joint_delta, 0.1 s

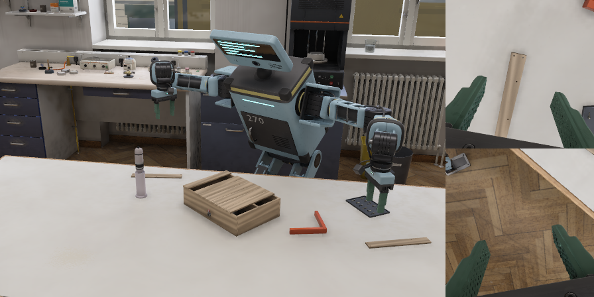R joints 119 75 -65 122 -78 110 -31, 396 -369 992, 0 0 -100, 98 -18 0, 70. L joints 135 71 -102 53 -87 94 -63, 484 686 924, 0 -1 -100, -69 -73 1, 72. Torso joints 350. Base. Camera 1858 1143 1643, -73 -58 -37, -63 78 1

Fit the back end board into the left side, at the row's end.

R500500500500500501500500 L432523499511521432487500 B500500500
